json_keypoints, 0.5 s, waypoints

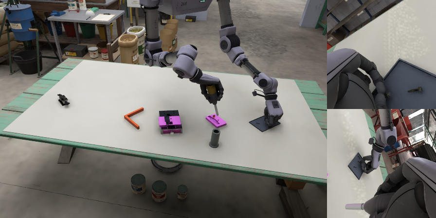R 438 -140 237, 46 10 -88, 10 98 17, 18, tips 15 29 125, 22 63 126, 5 61 125, -12 55 122, -30 57 109. L 549 205 9, 3 -1 -100, -90 43 -3, 0, tips 16 -41 108, 21 -52 109, 5 -45 64, -12 -42 57, -28 -39 52. Base. Camera 1063 -857 827, -67 47 -58, 56 83 1
{"right": {"points": [382.5, -152.8, 342.6, 435.8, -159.2, 233.6, 439.7, -121.6, 240.0], "thumb": [15.2, 28.9, 124.6], "index": [21.9, 63.2, 126.1], "middle": [5.0, 61.2, 125.0], "ring": [-11.5, 55.4, 121.8], "little": [-30.1, 56.7, 109.3]}, "left": {"points": [545.5, 205.8, 129.1, 539.7, 209.2, 8.9, 557.7, 200.5, 9.4], "thumb": [15.6, -41.2, 107.5], "index": [21.4, -52.4, 109.0], "middle": [5.0, -44.8, 64.1], "ring": [-11.7, -42.0, 57.5], "little": [-27.6, -39.4, 52.3]}, "base": [0.0, 0.0, 0.000]}

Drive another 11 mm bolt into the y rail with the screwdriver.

{"right": {"points": [382.3, -152.9, 343.5, 436.5, -152.5, 235.7, 438.9, -128.7, 239.8], "thumb": [20.5, 67.8, 106.7], "index": [19.9, 36.2, 114.1], "middle": [4.5, 51.4, 120.0], "ring": [-11.9, 56.3, 121.8], "little": [-30.3, 56.8, 109.3]}, "left": {"points": [546.8, 205.5, 154.6, 540.5, 208.3, 34.4, 558.5, 199.5, 34.9], "thumb": [16.5, -43.4, 106.8], "index": [21.3, -49.8, 107.4], "middle": [5.0, -44.8, 64.0], "ring": [-11.5, -41.6, 57.7], "little": [-27.2, -39.0, 52.5]}, "base": [-0.1, 0.0, 0.000]}
